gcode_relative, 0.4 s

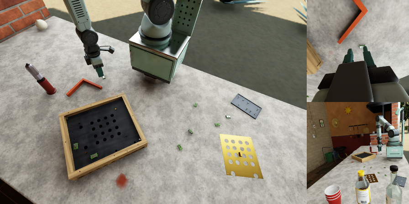R 217 -254 67, 1 -2 -100, -57 -82 1, 33. Camera 604 231 644, -51 -19 -84, -44 89 6

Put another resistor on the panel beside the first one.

G91 G1 X-15.1 Y-3.4 Z-26.2 A1.3 B-0.1 C-7.6 S32.9
